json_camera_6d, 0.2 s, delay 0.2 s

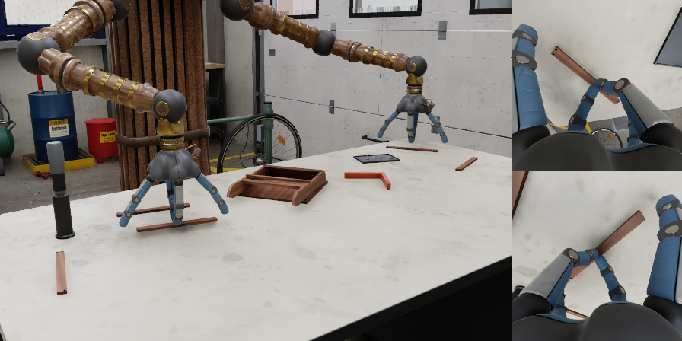R -201 119 1358, 2 96 26, 33 24 -91, 0, tips 0 -9 179, 127 0 171, 0 9 179, -130 0 170. L 624 -129 2143, 1 96 27, -44 25 -87, 0, tips 0 9 179, 126 0 172, 0 -6 179, -126 0 171. Base. Camera 1266, -2 -96 -27
{"right": {"position": [-0.201, 0.119, 1.358], "rotation": [0.944, -0.102, 0.314, 0.330, 0.242, -0.912], "gripper": 0.000, "thumb": [0.000, -0.009, 0.179], "index": [0.127, 0.000, 0.171], "middle": [0.000, 0.009, 0.179], "ring": [-0.130, 0.000, 0.170]}, "left": {"position": [0.624, -0.129, 2.143], "rotation": [0.900, 0.104, -0.423, -0.435, 0.246, -0.866], "gripper": 0.000, "thumb": [0.000, 0.009, 0.179], "index": [0.126, 0.000, 0.172], "middle": [0.000, -0.006, 0.179], "ring": [-0.126, 0.000, 0.171]}, "base": [0.000, 0.000, 0.000]}

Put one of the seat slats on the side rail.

{"right": {"position": [-0.201, 0.102, 1.353], "rotation": [0.944, -0.093, 0.317, 0.330, 0.246, -0.911], "gripper": 0.000, "thumb": [0.000, -0.005, 0.177], "index": [0.127, 0.000, 0.171], "middle": [0.000, 0.002, 0.176], "ring": [-0.127, 0.000, 0.171]}, "left": {"position": [0.624, -0.129, 2.143], "rotation": [0.900, 0.104, -0.423, -0.435, 0.245, -0.866], "gripper": 0.000, "thumb": [0.000, 0.004, 0.177], "index": [0.126, 0.000, 0.172], "middle": [0.000, 0.001, 0.176], "ring": [-0.126, 0.000, 0.171]}, "base": [0.000, 0.000, 0.000]}
